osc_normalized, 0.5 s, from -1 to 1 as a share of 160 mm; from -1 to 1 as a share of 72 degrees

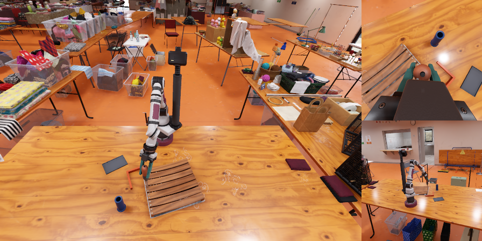R 380 262 188, 41 11 -91, 26 -97 0, 34. Camera 667 728 979, -61 -50 -62, -66 75 5

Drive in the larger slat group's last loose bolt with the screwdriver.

[0.000, -0.001, -0.007, 0.000, 0.000, 0.000, 1.00]
